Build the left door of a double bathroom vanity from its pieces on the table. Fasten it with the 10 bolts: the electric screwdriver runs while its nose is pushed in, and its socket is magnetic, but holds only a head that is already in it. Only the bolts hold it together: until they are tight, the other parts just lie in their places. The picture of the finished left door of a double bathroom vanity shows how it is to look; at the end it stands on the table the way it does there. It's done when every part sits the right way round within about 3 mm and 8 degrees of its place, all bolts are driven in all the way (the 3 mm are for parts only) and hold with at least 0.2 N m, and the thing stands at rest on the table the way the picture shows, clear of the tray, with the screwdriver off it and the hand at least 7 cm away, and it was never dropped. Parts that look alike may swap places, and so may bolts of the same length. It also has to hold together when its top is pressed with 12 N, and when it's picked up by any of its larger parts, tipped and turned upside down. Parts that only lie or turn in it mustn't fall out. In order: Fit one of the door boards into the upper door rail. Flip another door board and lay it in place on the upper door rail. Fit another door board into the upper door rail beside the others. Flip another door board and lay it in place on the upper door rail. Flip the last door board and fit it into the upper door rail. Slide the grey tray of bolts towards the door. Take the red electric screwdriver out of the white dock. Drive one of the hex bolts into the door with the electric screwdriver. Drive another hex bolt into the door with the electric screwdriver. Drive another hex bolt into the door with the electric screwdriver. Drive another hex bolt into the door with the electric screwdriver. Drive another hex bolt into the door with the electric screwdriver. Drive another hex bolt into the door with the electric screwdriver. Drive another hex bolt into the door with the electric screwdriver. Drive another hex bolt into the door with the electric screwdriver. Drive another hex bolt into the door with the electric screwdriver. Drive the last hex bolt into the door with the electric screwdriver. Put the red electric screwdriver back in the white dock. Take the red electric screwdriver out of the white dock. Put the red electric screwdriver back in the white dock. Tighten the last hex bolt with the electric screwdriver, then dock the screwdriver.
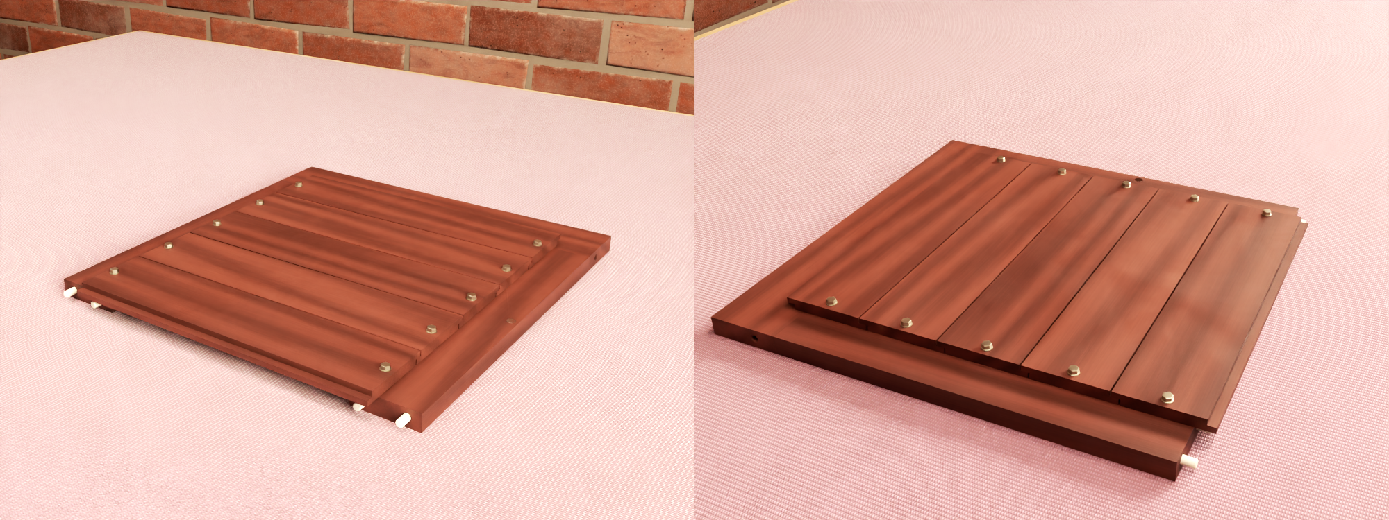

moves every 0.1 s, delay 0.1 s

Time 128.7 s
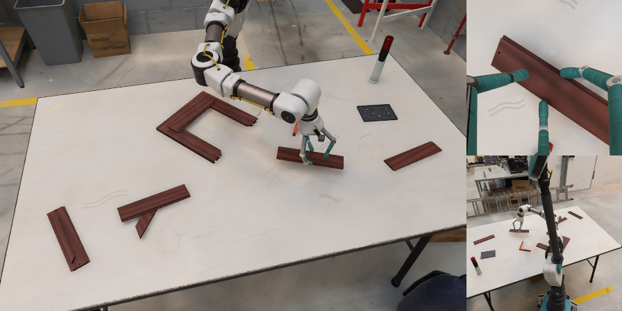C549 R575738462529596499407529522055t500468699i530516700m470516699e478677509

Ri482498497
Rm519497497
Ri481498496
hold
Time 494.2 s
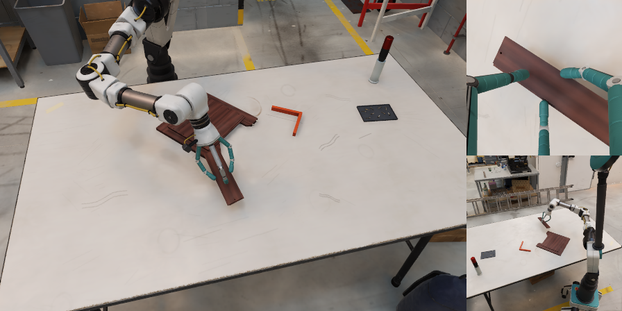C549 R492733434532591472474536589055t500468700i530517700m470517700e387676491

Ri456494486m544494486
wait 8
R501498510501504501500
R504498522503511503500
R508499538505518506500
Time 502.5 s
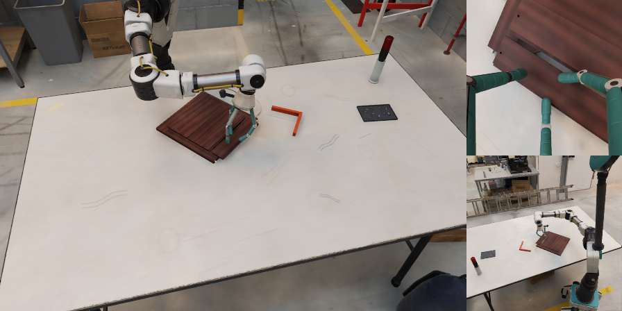C549 R501746490477595479556530577033t500464700i504516693m494515694e429678491

R498499499t500503500i511506504m490505504
Rt500499500i523509506m477509506
R499498500t500495500i527510506m473510506
Ri524503503m474504504
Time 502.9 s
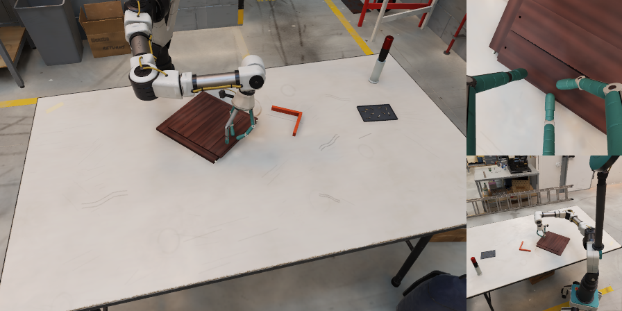C549 R500745489477595479556530577048t500463700i517521697m481520698e428678491

Ri519503502m487499501
R499500501500500500500i518501502m495498500
Rt500498500i515502501m498500499
Ri513502501
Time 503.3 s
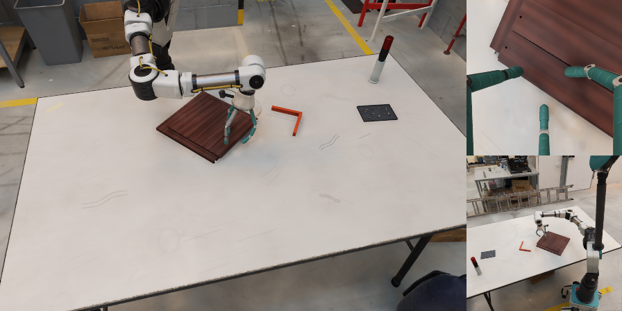C549 R500745489477595480557530577073t500458700i538521699m463521700e428678491

Rt500498500i508503501m499501500
Ri501502500
Ri499502500
Ri497501500
Ri497501501
Ri497501501
Ri497501500
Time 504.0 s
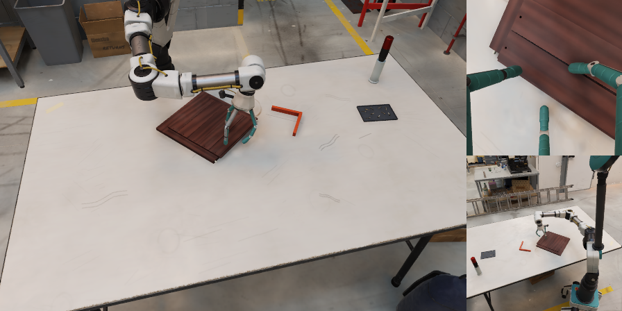C549 R500746489476595480556530577078t500456700i542523700m461522700e428678491

Ri497500500
Ri497500500
Ri497499500
R499499501
hold
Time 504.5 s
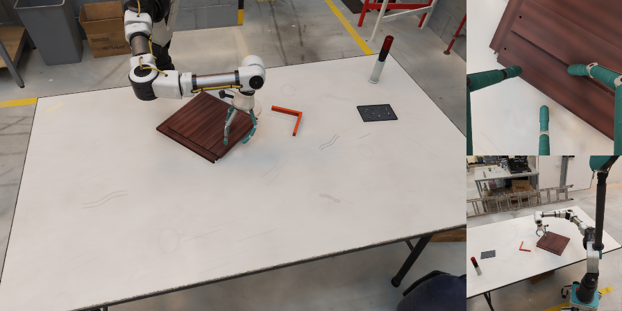C549 R500746489477595480556530577077t500456700i540523700m461522700e428678491

R500495501501499500500
R502488501503496500500t500499500
R506486501510490500500t500498500i501500500m498501500
R510490501518481501500
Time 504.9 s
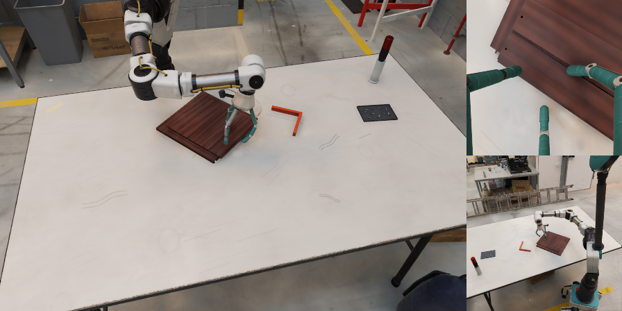C549 R501744489477595481555529579076t500455700i538523700m461522700e428678491

R514497500525474501500m499501500
R516502500529469499500
R515505500526472497500
R511507501521477496500
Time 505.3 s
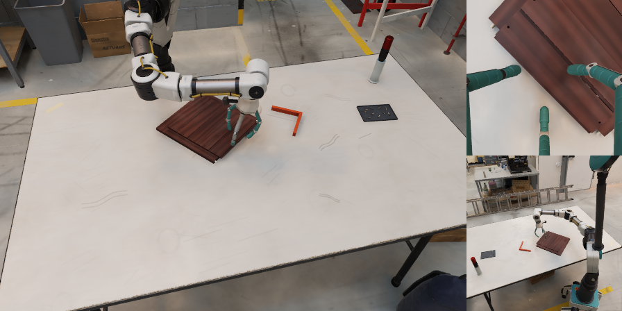C549 R506744491480598504527501596079t500454700i540523700m460523700e430679492

R508507501513485497500
R504505501507492498500
hold
hold
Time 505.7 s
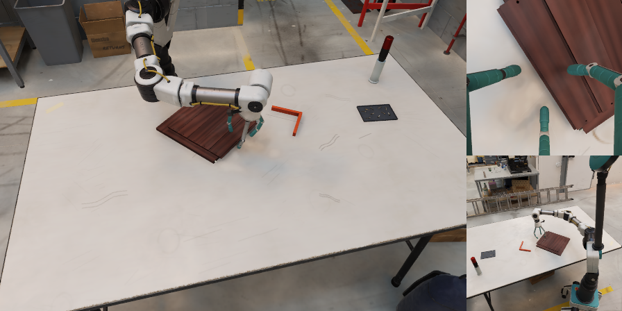C549 R508746492481597513514489598079t500454700i540523700m460523700e432680492

hold
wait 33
R499499502
R495501506
R490504509500499500500
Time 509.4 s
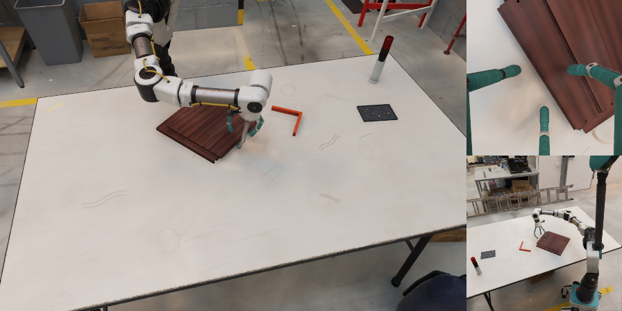C549 R508746491482597513514489598079t500454700i540523700m460523700e432680492

R488505510
R489505508
R493503506
R495501505
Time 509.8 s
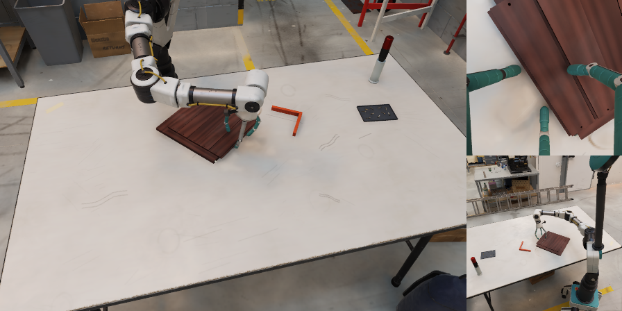C549 R505748494482597513513489599079t500454700i540523700m460523700e429681491

R496499504
R496499504
R496498504
hold
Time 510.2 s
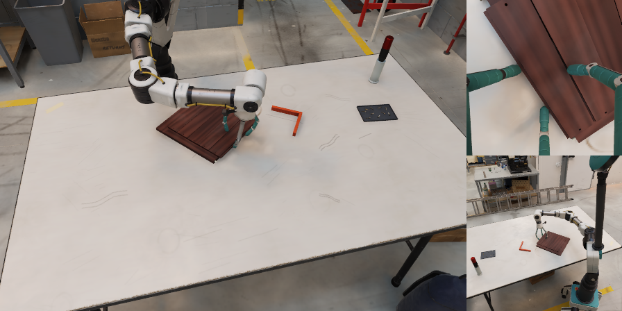C549 R504748495482597513513489599079t500454700i540523700m460523700e427681491

R497498503
hold
hold
R499499502
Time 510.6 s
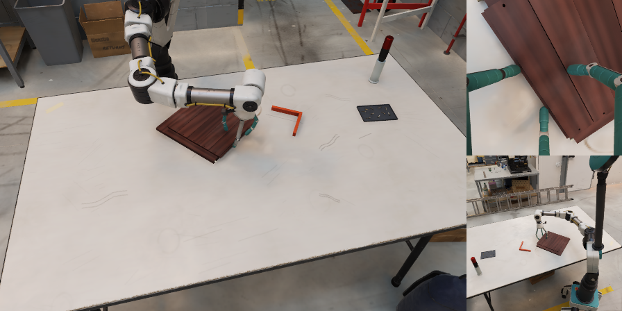C549 R503748495482597513513489599080t500453700i540523700m459523700e427681491

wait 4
Rt500501500
R499498501m502500500
R500492500
R501485500m502501500
R496479504
R488477509m499500500
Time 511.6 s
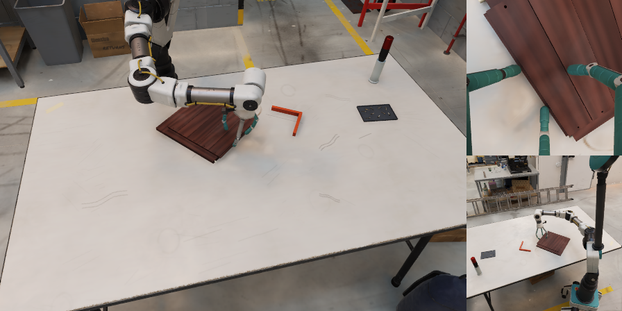C549 R504746495482597513513489599079t500454700i540523700m461524700e427681491

R480481515e483492496
R475487518
R480493515
hold
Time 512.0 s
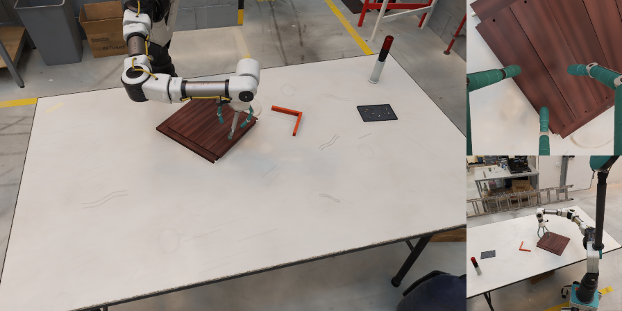C549 R498741499482597513513489599079t500454700i540523700m460523700e422678490

hold
hold
R499498501
hold
hold
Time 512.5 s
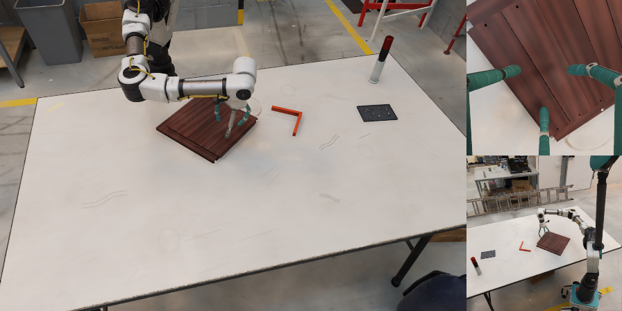C549 R496740501482597513513489599079t500454700i540523700m460523700e420678490

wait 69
R499495501
R499490501
R499488501
hold
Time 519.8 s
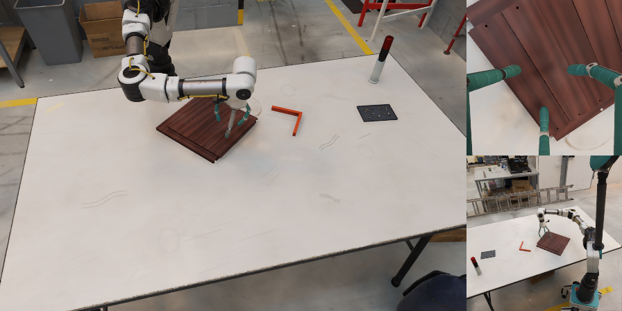C549 R496739501482597513513489599079t500454700i540523700m460523700e420677490

hold
R500497501
hold
hold
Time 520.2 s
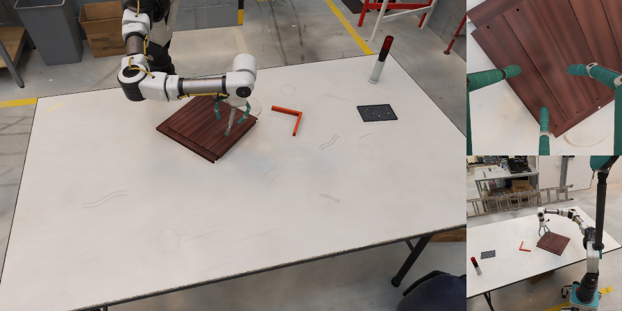C549 R496738501482597513513489599079t500454700i540523700m460523700e420677490

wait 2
Rt500504501i497498497m503498497
Rt500512502i487493484m514492485
Rt500530502i477487465m527484464
Rt500534500i481489455m521488456
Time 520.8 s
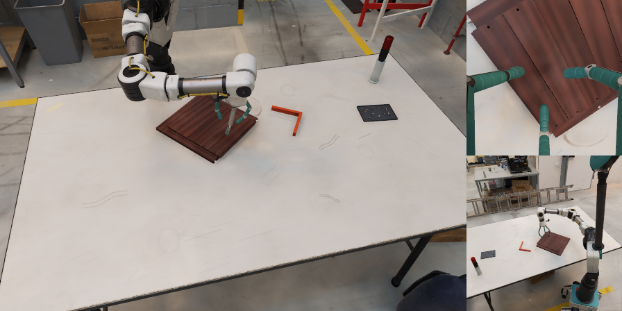C549 R496738501482597513513489599042t500470702i523513681m478513681e420677490

Ri490494471m508495466
Rt500514498i501501489
Rt500509499i500500493m498501494
Rt500506499
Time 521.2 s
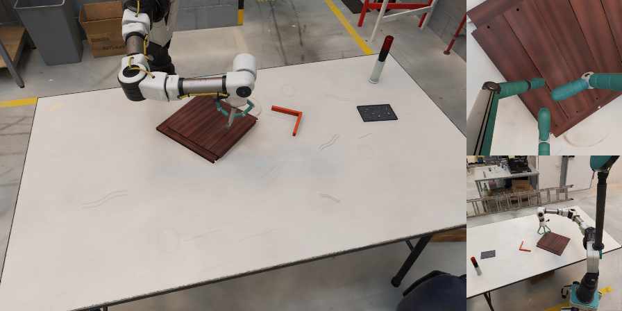C549 R496738501482597513513489599011t500496700i515509652m487507647e420677490

hold
hold
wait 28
B501502497
B503508492
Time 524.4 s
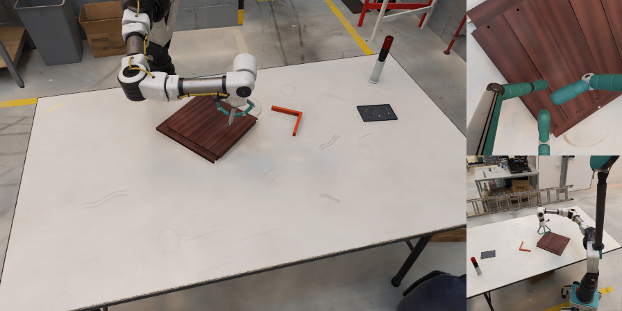C549 R496738501482597513513489599008t500500700i513508646m486508646e420677490

B507516484
B510524477
B513531470
B516537463
